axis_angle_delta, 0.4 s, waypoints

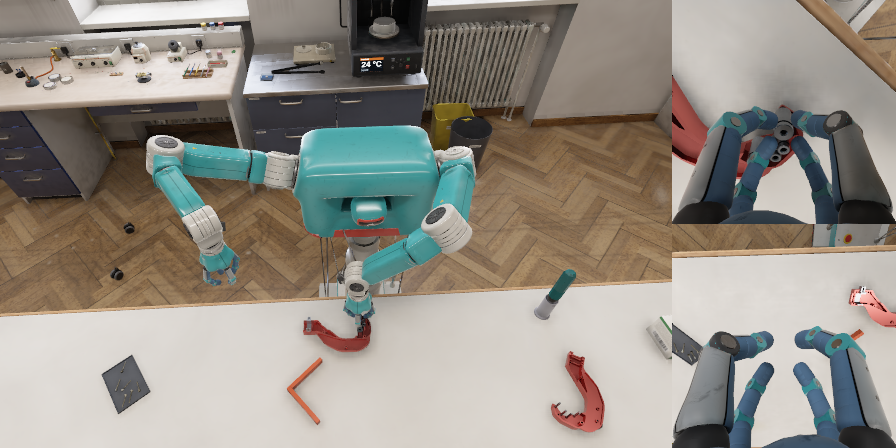R 359 -401 1061, -1 0 -100, 71 71 0, 30, tips 0 -22 123, 22 0 124, 0 22 123, -23 0 124. L 346 -34 801, 1 3 -100, -99 15 0, 23, tips 0 18 123, 17 0 122, 0 -18 123, -19 0 123. Base. Camera 962 -74 1930, -67 -2 -74, 1 100 -4

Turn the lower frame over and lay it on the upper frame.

right position: 0.0 0.0 0.0; rotation: 0.98 0.21 -0.01 0.1; thumb: 0.0 0.0 0.0; index: 0.1 0.0 0.0; middle: 0.0 0.0 0.0; ring: 0.0 0.0 0.0
left position: 0.0 2.3 3.1; gripper: 2.3; thumb: 0.0 0.0 0.0; index: 0.1 0.0 0.0; middle: 0.0 0.1 0.0; ring: 0.1 0.0 0.0
base: 0.0 0.0 0.0
